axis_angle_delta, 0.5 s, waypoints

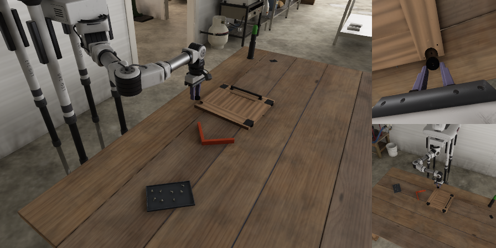R 632 211 44, 0 0 -100, -8 -100 0, 30. Base. Camera 1181 -702 672, -44 67 -60, 83 55 0

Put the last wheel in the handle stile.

position: 0.7 0.0 -2.6; rotation: -0.65 -0.08 0.75 0.3; gripper: 2.7
base: 0.0 0.0 0.0
